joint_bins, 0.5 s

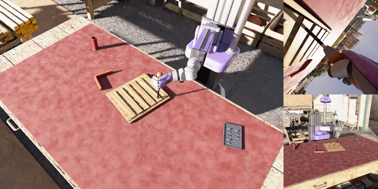R joints -16 99 57 -71 -67 -22, 682 -34 159, 9 -99 -12, 97 12 -23, 0, tips 36 65 102, 19 31 74, 5 29 74, -9 26 69, -20 27 69. Torso joints 400. Base. Camera 1391 502 1092, -48 -41 -77, -64 77 0

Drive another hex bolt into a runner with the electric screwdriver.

128 128 128 128 128 128 0 128 128 128 128 128 128 128 128 128 128 128 128 128 128 128 128 128 128 128
